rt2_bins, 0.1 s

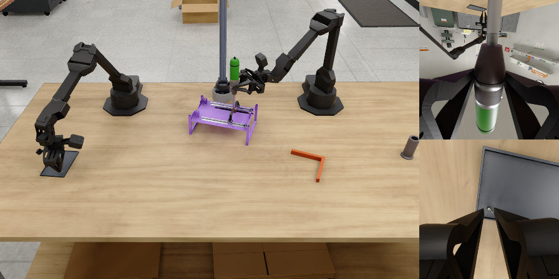R 541 -623 28, 0 0 -100, -99 -14 0, 15. L 279 32 234, 45 -89 8, 89 45 -1, 36. Camera 1519 -42 956, -78 -1 -63, -1 100 -1

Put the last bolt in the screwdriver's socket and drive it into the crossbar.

0 128 128 128 128 128 128 198 128 128 128 128 128 128 154
